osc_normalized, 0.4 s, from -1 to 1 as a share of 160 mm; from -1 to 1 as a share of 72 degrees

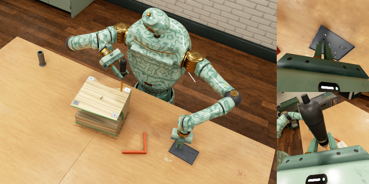R 522 -9 403, 23 85 -47, 96 -26 0, 31. L 517 357 30, 4 1 -100, -22 97 0, 9. Camera 1436 442 1442, -61 -24 -75, -45 89 8

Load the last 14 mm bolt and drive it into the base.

[0.000, 0.000, 0.000, 0.000, 0.000, 0.000, 0.60, 0.002, 0.005, -0.064, 0.000, 0.000, 0.000, 0.83]
